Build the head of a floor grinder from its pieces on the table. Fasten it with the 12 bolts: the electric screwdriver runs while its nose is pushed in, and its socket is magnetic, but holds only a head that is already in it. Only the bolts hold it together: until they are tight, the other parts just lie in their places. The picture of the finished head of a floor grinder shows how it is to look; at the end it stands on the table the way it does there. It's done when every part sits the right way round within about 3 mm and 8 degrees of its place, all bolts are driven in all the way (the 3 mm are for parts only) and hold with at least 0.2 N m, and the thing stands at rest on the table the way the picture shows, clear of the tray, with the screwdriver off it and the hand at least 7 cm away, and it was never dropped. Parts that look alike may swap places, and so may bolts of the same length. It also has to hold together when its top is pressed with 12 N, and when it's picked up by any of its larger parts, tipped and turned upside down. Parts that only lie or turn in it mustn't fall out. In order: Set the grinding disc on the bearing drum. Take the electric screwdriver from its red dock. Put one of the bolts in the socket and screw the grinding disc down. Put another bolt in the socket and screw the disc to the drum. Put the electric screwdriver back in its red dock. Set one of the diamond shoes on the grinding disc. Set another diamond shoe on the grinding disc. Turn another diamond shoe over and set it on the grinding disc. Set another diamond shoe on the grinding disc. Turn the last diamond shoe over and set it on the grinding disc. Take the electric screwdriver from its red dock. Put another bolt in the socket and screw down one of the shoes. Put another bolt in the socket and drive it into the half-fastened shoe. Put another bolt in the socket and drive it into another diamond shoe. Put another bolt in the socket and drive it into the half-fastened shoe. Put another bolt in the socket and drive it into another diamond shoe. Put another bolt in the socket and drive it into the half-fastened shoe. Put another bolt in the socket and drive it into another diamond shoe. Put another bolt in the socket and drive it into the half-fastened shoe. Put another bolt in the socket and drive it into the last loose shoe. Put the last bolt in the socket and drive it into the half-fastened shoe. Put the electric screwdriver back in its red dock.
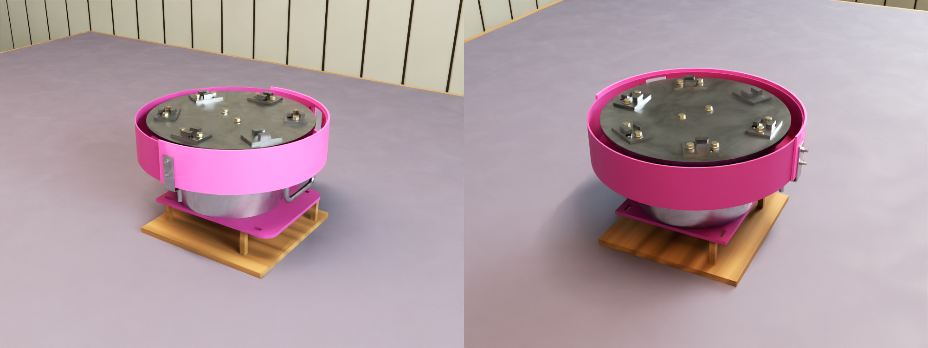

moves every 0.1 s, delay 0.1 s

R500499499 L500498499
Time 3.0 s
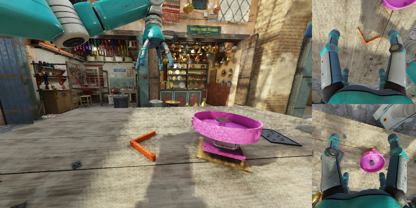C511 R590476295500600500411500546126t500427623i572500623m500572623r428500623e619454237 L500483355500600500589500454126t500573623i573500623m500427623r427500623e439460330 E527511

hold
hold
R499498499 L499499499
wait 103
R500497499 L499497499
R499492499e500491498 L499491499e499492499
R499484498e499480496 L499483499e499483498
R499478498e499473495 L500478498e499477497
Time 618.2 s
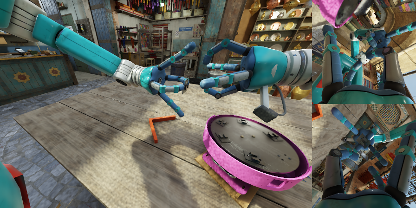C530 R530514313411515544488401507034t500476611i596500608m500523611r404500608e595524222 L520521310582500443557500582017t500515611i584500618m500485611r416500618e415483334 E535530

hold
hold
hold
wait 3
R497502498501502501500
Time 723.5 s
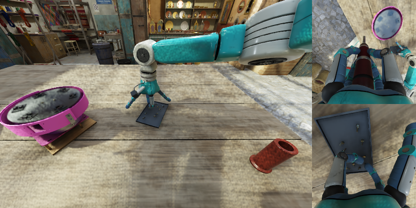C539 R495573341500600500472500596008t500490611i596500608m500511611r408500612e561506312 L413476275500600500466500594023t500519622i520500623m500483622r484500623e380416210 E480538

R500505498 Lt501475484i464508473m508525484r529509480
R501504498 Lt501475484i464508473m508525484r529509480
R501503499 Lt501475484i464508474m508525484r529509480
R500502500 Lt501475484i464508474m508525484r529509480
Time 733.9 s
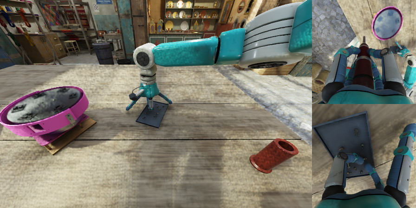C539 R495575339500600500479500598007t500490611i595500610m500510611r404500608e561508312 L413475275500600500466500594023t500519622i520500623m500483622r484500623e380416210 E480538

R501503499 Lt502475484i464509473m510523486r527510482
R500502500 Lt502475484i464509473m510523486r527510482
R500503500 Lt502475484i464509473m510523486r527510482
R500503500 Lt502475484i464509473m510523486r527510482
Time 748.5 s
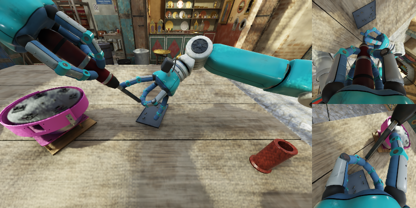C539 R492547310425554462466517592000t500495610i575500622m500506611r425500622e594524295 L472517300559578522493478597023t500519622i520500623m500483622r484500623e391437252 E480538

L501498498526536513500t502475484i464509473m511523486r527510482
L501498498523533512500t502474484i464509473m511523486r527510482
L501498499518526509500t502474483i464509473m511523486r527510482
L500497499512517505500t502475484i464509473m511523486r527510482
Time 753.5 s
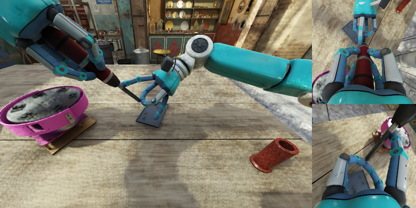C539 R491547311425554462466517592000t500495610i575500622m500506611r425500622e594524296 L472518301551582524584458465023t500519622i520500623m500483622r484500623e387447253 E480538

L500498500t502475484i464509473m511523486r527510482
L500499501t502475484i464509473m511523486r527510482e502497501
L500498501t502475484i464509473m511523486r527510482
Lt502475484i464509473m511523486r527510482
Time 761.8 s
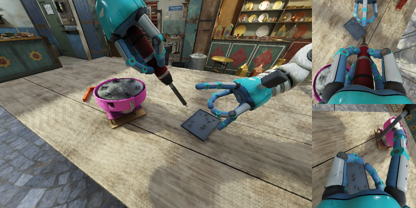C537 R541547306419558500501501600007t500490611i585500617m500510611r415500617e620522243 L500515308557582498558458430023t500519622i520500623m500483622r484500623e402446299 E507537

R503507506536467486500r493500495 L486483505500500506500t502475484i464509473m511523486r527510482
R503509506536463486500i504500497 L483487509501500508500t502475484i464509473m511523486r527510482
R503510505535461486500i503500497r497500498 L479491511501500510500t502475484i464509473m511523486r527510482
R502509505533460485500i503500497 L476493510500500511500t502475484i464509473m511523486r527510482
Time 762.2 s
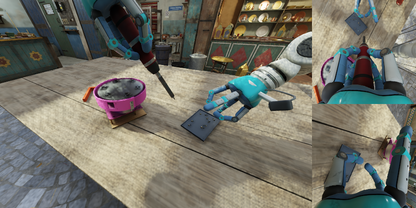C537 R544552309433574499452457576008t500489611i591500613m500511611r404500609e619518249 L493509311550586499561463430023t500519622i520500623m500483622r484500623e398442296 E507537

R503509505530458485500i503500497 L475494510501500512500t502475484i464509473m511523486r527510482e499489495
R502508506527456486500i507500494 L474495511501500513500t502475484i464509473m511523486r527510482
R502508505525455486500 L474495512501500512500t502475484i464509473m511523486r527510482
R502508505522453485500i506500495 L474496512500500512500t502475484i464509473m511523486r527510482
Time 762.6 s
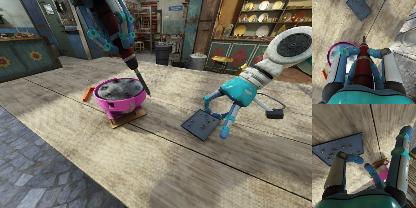C537 R545557312452588499413452507008t500489611i592500613m500511611r404500608e617513256 L481508316534594500567476430023t500519622i520500623m500483622r484500623e397438294 E507537

R502508505519452485500i502500498 L474496512500500512500t502475484i464509473m511523486r527510482
R502507505517451486500 L474495512501500513500t502475484i464509473m511523486r527510482
R503507505514451486500 L475495512501500513500t502475484i464509473m511523486r527510482
R503508506511449485500 L475495512501500512500t502475484i464509473m511523486r527510482e504492499
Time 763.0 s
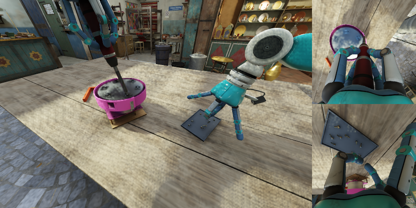C537 R547561315473596499428479434008t500489611i596500608m500511611r404500608e613507264 L469507322516599500570489430023t500519622i520500623m500483622r484500623e397436293 E507537

R503509506508451486500 L476495511501500511500t502475484i464509473m511523486r527510482
R501510504505457488500 L480496509501500510500t502475484i464509473m511523486r527510482
R501511502503466490500 L486499506500500508500t502475484i464509473m511523486r527510482
R500508502501479494500 L493500503500500505500t502475484i464509473m511523486r527510482
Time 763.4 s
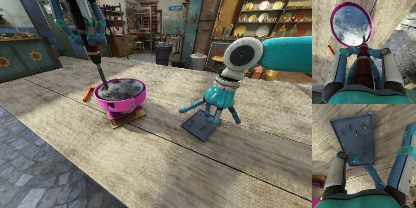C537 R548567317494600500488499401008t500489611i596500608m500511611r404500608e607502272 L459507327499600501571502430023t500519622i520500623m500483622r484500623e398434292 E507537

R500505501501489497500 L497499501t502475484i464509473m511523486r527510482
R499502499 L499498500t502475484i464509473m511523486r527510482
R500500499500499500500 Lt502475484i464509473m511523486r527510482
R500499499 Lt502475484i464509473m511523486r527510482
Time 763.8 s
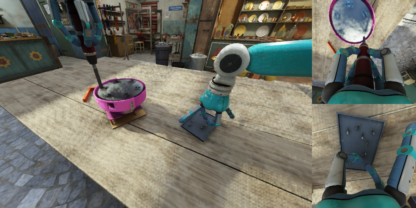C537 R548570318501600501510501401008t500489611i596500608m500511611r404500608e604502274 L456507328494600501571505430023t500519622i520500623m500483622r484500623e399435293 E507537

Lt502475484i464509473m511523486r527510482
Lt502475484i464509473m511523486r527510482
Lt502475484i464509473m511523486r527510482
Lt502475484i464509473m511523486r527510482
Lt502475484i464509473m511523486r527510482
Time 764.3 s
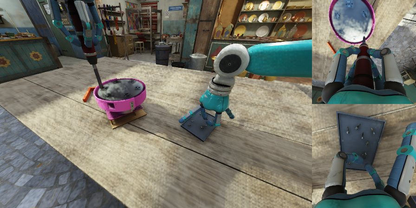C537 R548570318500600500510500401008t500489611i596500608m500511611r404500608e604502274 L456507328494600501571505430023t500519622i520500623m500483622r484500623e399435293 E507537

Lt502475484i464509473m511523486r527510482
Lt502475484i464509473m511523486r527510482
Lt502475484i464509473m511523486r527510482
Lt502475484i464509473m511523486r527510482
Lt502475484i464509473m511523486r527510482
Lt502475484i464509473m511523486r527510482
R500498499 Lt502475484i464509473m511523486r527510482
L502497498t502475484i464509473m511523486r527510482
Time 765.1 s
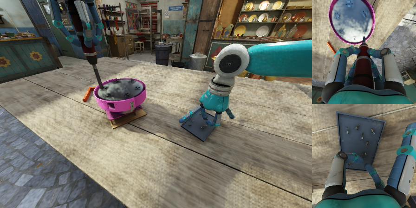C537 R548570318500600500510500401008t500489611i596500608m500511611r404500608e604502274 L456507328494600501571505430023t500519622i520500623m500483622r484500623e399435293 E507537

L504497498t502475484i464509473m511523486r527510482
L505497498t502475484i464509473m511523486r527510482
L505497499t502475484i464509473m511523486r527510482
Lt502475484i464509473m511523486r527510482
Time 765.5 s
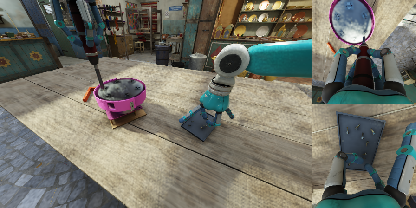C537 R548570318500600500510500401008t500489611i596500608m500511611r404500608e604502274 L458507328494600501571505430023t500519622i520500623m500483622r484500623e400435293 E507537

Lt502475484i464509473m511523486r527510482
Lt502475484i464509473m511523486r527510482
Lt502475484i464509473m511523486r527510482
Lt502475484i464509473m511523486r527510482
Lt502475484i464509473m511523486r527510482
Lt502475484i464509473m511523486r527510482
Lt502475484i464509473m511523486r527510482
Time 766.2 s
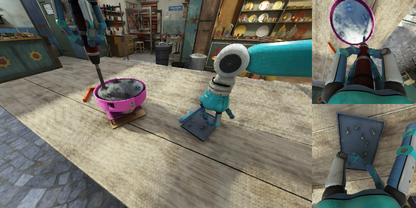C537 R548570318500600500510500401008t500489611i596500608m500511611r404500608e604502274 L458507328494600501571505430023t500519622i520500623m500483622r484500623e401434294 E507537

Lt502475484i464509473m511523486r527510482
Lt502475484i464509473m511523486r527510482
Lt502475484i464509473m511523486r527510482
Lt502475484i464509473m511523486r527510482
L500500499t502475484i464509473m511523486r527510482
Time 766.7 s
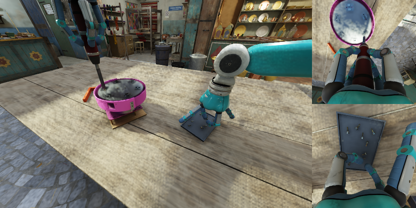C537 R548570318500600500510500401008t500489611i596500608m500511611r404500608e604502274 L458507328494600501571505430023t500519622i520500623m500483622r484500623e401434294 E507537

L499503499t502475484i464509473m511523486r527510482
L499505499t502475484i464509473m511523486r527510482
L500504498t502475484i464509473m511523486r527510482
L500502498t502475484i464509473m511523486r527510482
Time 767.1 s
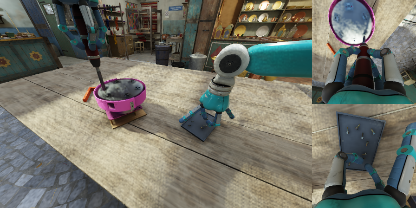C537 R548570318500600500510500401008t500489611i596500608m500511611r404500608e604502274 L458510328494600501571505430023t500519622i520500623m500483622r484500623e401435294 E507537

L500502499t502475484i464509473m511523486r527510482
L500502499t502475484i464509473m511523486r527510482
L500501499t502475484i464509473m511523486r527510482
Lt502476485i464509473m511523486r527510482
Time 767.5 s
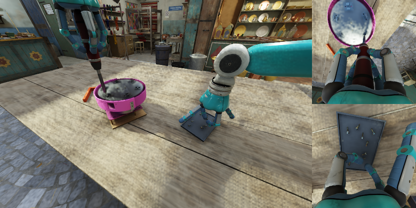C537 R548570318500600500510500401008t500489611i596500608m500511611r404500608e604502274 L458511328494600501571505430023t500519622i520500623m500483622r484500623e401436294 E507537

L500500499t502475484i464509473m511523486r527510482
Lt502475484i464509473m511523486r527510482
Lt502475484i464509473m511523486r527510482
Lt502476485i464509473m511523486r527510482
Lt502476485i464509473m511523486r527510482
Lt502475484i464509473m511523486r527510482
Lt502475484i464509473m511523486r527510482
Lt502475484i464509473m511523486r527510482
Lt502476485i464509473m511523486r527510482
Lt502476485i464509473m511523486r527510482
L500499499t502475484i464509473m511523486r527510482
L500497499t502475484i464509473m511523486r527510482
L500495500t502475484i464509473m511523486r527510482
L499495500t502475484i464509473m511523486r527510482
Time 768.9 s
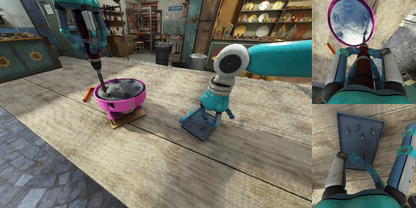C537 R548570318500600500510500401008t500489611i596500608m500511611r404500608e604502274 L458511328494600501571505430023t500519622i520500623m500483622r484500623e401436294 E507537

L499495499t502475484i464509473m511523486r527510482
Lt502475484i464509473m511523486r527510482
L500498500t502475484i464509473m511523486r527510482
L500500500t502475484i464509473m511523486r527510482
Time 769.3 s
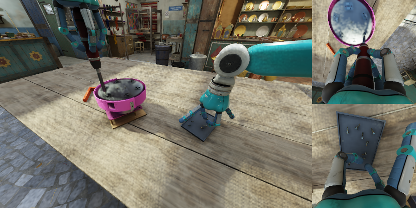C537 R548570318500600500510500401008t500489611i596500608m500511611r404500608e604502274 L458510328494600501571505430023t500519622i520500623m500483622r484500623e401436294 E507537

L500501499t502475484i464509473m511523486r527510482
Lt502475484i464509473m511523486r527510482
Lt502475484i464509473m511523486r527510482
Lt502475484i464509473m511523486r527510482
Lt502475484i464509473m511523486r527510482
Lt502475484i464509473m511523486r527510482
Lt502475484i464509473m511523486r527510482
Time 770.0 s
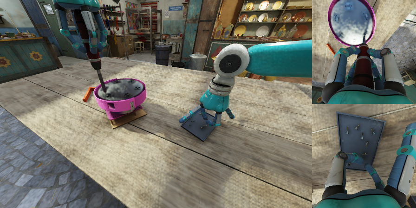C537 R548570318500600500510500401008t500489611i596500608m500511611r404500608e604502274 L458511328494600501571505430023t500519622i520500623m500483622r484500623e401437294 E507537

Lt502475484i464509473m511523486r527510482
Lt502475484i464509473m511523486r527510482
Lt502475484i464509473m511523486r527510482
Lt502475484i464509473m511523486r527510482
Lt502475484i464509473m511523486r527510482
L500498499t502475484i464509473m511523486r527510482
L500496499t502475484i464509473m511523486r527510482
L501495499t502475484i464509473m511523486r527510482
L501494498t502475484i464509473m511523486r527510482
Lt502475484i464509473m511523486r527510482
L501498498t502475484i464509473m511523486r527510482
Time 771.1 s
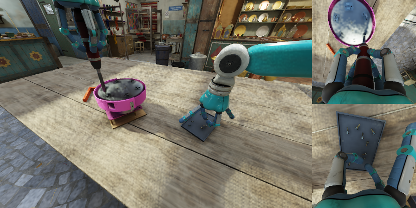C537 R548570318500600500510500401008t500489611i596500608m500511611r404500608e604502274 L458510328494600501571505430023t500519622i520500623m500483622r484500623e401436294 E507537

L501500499t502475484i464509473m511523486r527510482
L500501500t502475484i464509473m511523486r527510482
L500501500t502475484i464509473m511523486r527510482
Lt502476484i464509473m511523486r527510482
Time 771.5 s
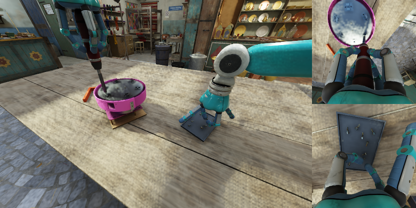C537 R548570318500600500510500401008t500489611i596500608m500511611r404500608e604502274 L458511328494600501571505430023t500519622i520500623m500483622r484500623e401437295 E507537

Lt502476485i464509473m511523486r527510482
Lt502476485i464509473m511523486r527510482
Lt502476485i464509473m511523486r527510482
Lt502476485i464509473m511523486r527510482
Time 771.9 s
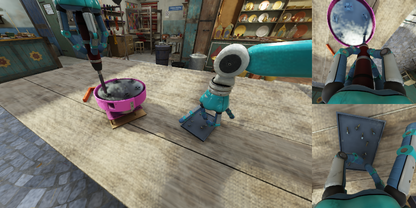C537 R548570318500600500510500401008t500489611i596500608m500511611r404500608e604502273 L459512328494600501571505430023t500519622i520500623m500483622r484500623e401437295 E507537

Lt502476485i464509473m511523486r527510482
Lt502475484i464509473m511523486r527510482
Lt502475485i464509473m511523486r527510482
Lt502476485i464509473m511523486r527510482
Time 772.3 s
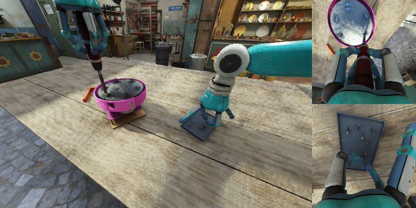C537 R548570318500600500510500401008t500489611i596500608m500511611r404500608e604502274 L459512328494600501571505430023t500519622i520500623m500483622r484500623e401437295 E507537

Lt502476485i464509473m511523486r527510482
L499500499t502476485i464509473m511523486r527510482
L500502499t502475484i464509473m511523486r527510482
L500501499t502476485i464509473m511523486r527510482
Lt502476485i464509473m511523486r527510482
Lt502476485i464509473m511523486r527510482
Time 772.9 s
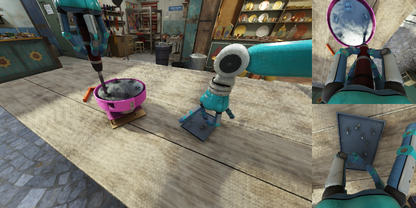C537 R548570318500600500510500401008t500489611i596500608m500511611r404500608e604502274 L459512328494600501571505430023t500519622i520500623m500483622r484500623e401437295 E507537

Lt502476485i464509473m511523486r527510482
L499500499t502476485i464509473m511523486r527510482
L499501499t502476485i464509473m511523486r527510482
L500502499t502476485i464509473m511523486r527510482
L500502499t502476485i464509473m511523486r527510482
Lt502476485i464509473m511523486r527510482
L499502499t502476485i464509473m511523486r527510482
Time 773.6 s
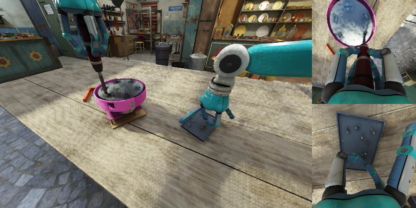C537 R548570318500600500510500401008t500489611i596500608m500511611r404500608e604502274 L459513328494600501571505430023t500519622i520500623m500483622r484500623e401437295 E507537

L499502499t502476485i464509473m511523486r527510482
Lt502476485i464509473m511523486r527510482
L499502499t502476485i464509473m511523486r527510482
Lt502476485i464509473m511523486r527510482
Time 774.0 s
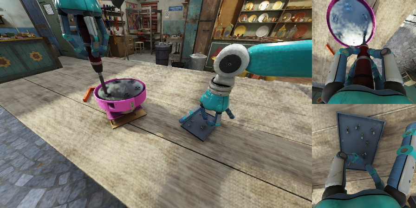C537 R548570318500600500510500401008t500489611i596500608m500511611r404500608e604502274 L459513328494600501571505430023t500519622i520500623m500483622r484500623e401438295 E507537

L499502500t502476485i464509473m511523486r527510482
R500499500500501500500 Lt502476485i464509473m511523486r527510482
R500503501500502500500 L500503499t502476485i464509473m511523486r527510482
R499506501500502500500 Lt502476485i464509473m511523486r527510482
